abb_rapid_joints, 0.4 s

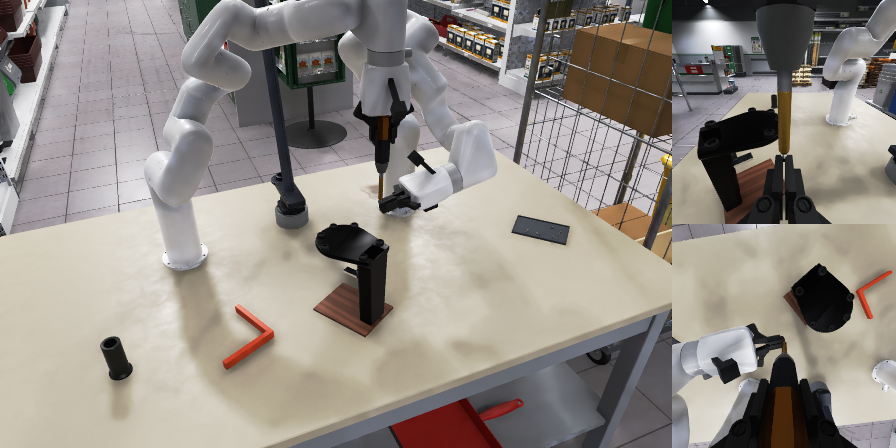R joints -79 -34 106 62 33 105 47, 354 128 408, 1 -1 -100, -14 -99 1, 30. L joints 99 28 -114 155 84 111 30, 355 149 223, 0 -98 -19, -100 0 0, 2. Camera 1282 -328 856, -78 29 -55, 36 93 -3
T_ROB_R: MoveAbsJ [-79.3,-33.8,105.5,61.6,33.0,105.4,47.3], vmax, fine, tool0;
T_ROB_R: g_MoveTo 30.4;
T_ROB_L: MoveAbsJ [99.0,27.7,-114.0,154.9,84.0,111.2,30.4], vmax, fine, tool0;
T_ROB_L: g_MoveTo 1.9;

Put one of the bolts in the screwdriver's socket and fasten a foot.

T_ROB_R: MoveAbsJ [-79.3,-31.6,108.0,63.2,30.9,103.8,28.6], vmax, fine, tool0;
T_ROB_R: g_MoveTo 20.4;
T_ROB_L: MoveAbsJ [99.0,27.6,-114.0,154.8,84.1,111.3,30.5], vmax, fine, tool0;
T_ROB_L: g_MoveTo 0.0;
